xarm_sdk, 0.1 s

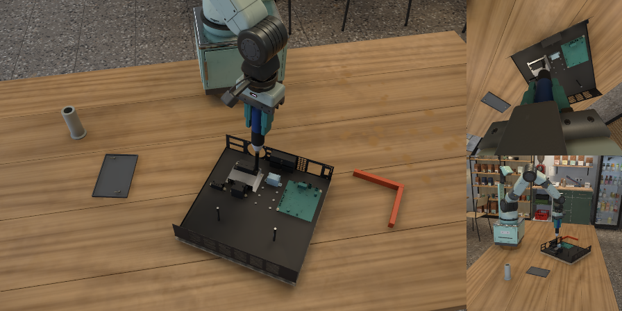R 411 -22 227, 0 -1 -100, 71 71 -1, 32. Camera 1050 -164 892, -64 8 -76, 15 99 -2
arm.set_servo_cartesian([411.1, -21.6, 227.2, -179.5, 0.2, 135.0])
arm.set_gripper_position(289)

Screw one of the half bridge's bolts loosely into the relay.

arm.set_servo_cartesian([411.9, -22.7, 228.2, -179.4, 0.7, 134.7])
arm.set_gripper_position(8)
